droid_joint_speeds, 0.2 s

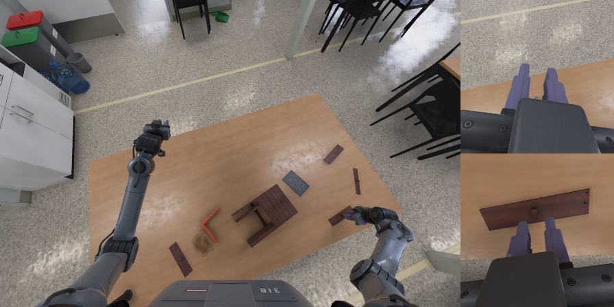R joints -5 27 51 49 -44 -60 -41, 218 -669 64, 1 -1 -100, 47 -88 1, 22. L joints 6 20 -7 105 -3 -55 14, 621 317 374, 82 11 -57, 1 -99 -17, 22. Torso joints 645. Base. Head 0 68. Camera 217 0 993, 38 0 -93, 0 -100 0

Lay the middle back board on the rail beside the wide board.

[0.03, 0.02, -0.03, -0.09, 0.04, 0.02, -0.04, 0.77, 0.00, 0.00, 0.00, 0.00, 0.00, 0.00, 0.00, 0.77, 0.000, 0.000, 0.000, 0.00, 0.00, 0.00]
